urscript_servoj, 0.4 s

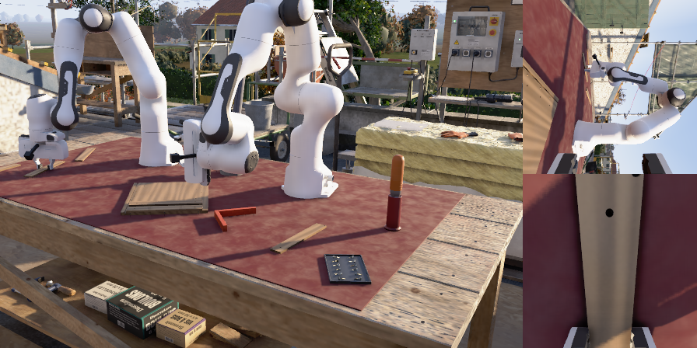R joints -47 25 5 145 -10 10 -55, 397 -644 777, 0 0 -100, 38 -93 0, 33. L joints 7 13 5 152 101 86 -76, 406 86 948, 1 -100 0, 0 0 100, 55. Camera 1625 1195 1341, -80 -52 -28, -55 84 1
servoj([-0.8182, 0.4300, 0.0787, 2.5369, -0.1813, 0.1785, -0.9551]) # right
rq_move(149) # right
servoj([0.1162, 0.2250, 0.0885, 2.6556, 1.7657, 1.5005, -1.3199]) # left
rq_move(79) # left

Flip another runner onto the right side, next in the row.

servoj([-0.8537, 0.3263, 0.1284, 2.5676, -0.1448, 0.2616, -0.9781]) # right
rq_move(179) # right
servoj([0.1127, 0.2224, 0.0851, 2.6570, 1.7593, 1.5030, -1.3179]) # left
